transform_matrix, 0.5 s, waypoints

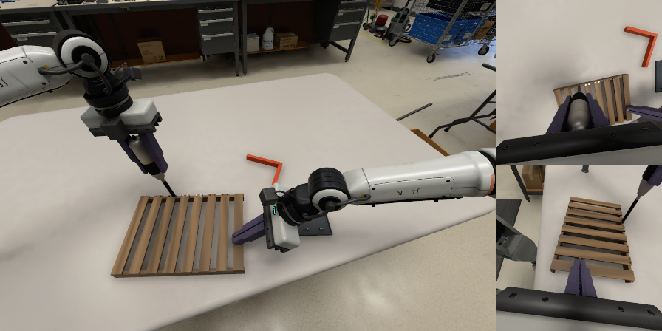R 346 30 47, -3 63 -78, 100 6 0, 2. L 475 244 163, -2 -10 -100, 0 -100 10, 36. Base. Head 1 48. Camera 148 2 537, 67 2 -74, 2 -100 0
right matrix: -0.046 0.998 -0.031 0.346 0.777 0.056 0.628 0.030 0.628 0.005 -0.778 0.047; gripper: 0.002
left matrix: 1.000 0.000 -0.020 0.475 -0.002 -0.995 -0.097 0.244 -0.020 0.097 -0.995 0.163; gripper: 0.036
base: 0.000 0.000 0.000
head: 0.023 0.838

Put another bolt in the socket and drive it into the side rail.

right matrix: -0.041 0.999 -0.032 0.347 0.786 0.052 0.616 0.029 0.616 0.000 -0.787 0.037; gripper: 0.000
left matrix: 1.000 -0.006 -0.028 0.475 -0.012 -0.976 -0.217 0.259 -0.026 0.217 -0.976 0.160; gripper: 0.026
